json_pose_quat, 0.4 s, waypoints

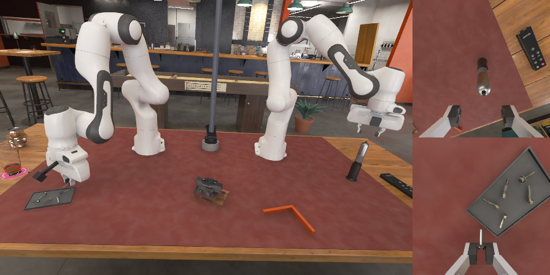R 473 -568 73, 5 -3 -100, -47 -88 0, 11. L 273 708 257, -1 0 -100, 50 87 0, 55. Camera 1167 -93 597, -91 5 -41, 3 100 6
{"right": {"position": [0.473, -0.568, 0.073], "rotation": [0.006, 0.969, -0.243, 0.029], "gripper": 0.011}, "left": {"position": [0.273, 0.708, 0.257], "rotation": [0.004, -0.259, -0.966, 0.000], "gripper": 0.055}}

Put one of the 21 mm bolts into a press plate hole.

{"right": {"position": [0.466, -0.422, 0.100], "rotation": [-0.060, 0.926, -0.331, -0.172], "gripper": 0.007}}
